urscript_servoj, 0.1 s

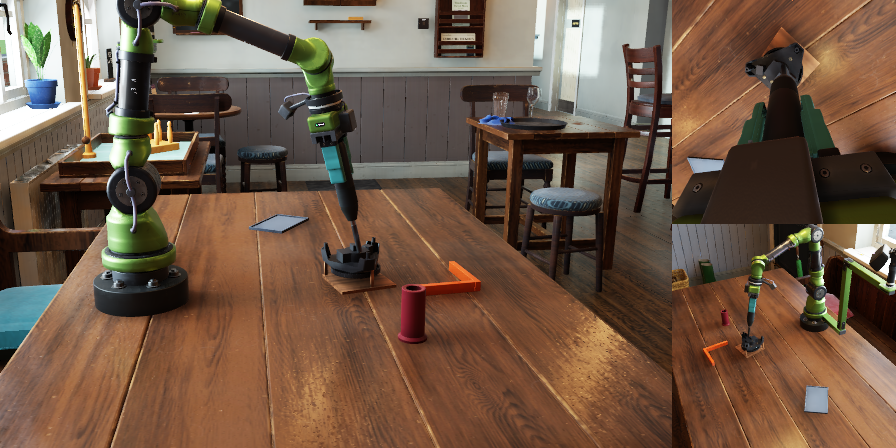R joints -1 0 3 111 -15 65 11, 378 33 227, 23 5 -97, -42 -89 -15, 36. Camera 201 -1313 489, 12 96 -26, 99 -12 0
servoj([-0.0184, 0.0039, 0.0482, 1.9408, -0.2611, 1.1258, 0.1987])
rq_move(156)

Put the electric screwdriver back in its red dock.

servoj([-0.0113, -0.0371, 0.0402, 2.0064, -0.2160, 1.0526, 0.1935])
rq_move(254)
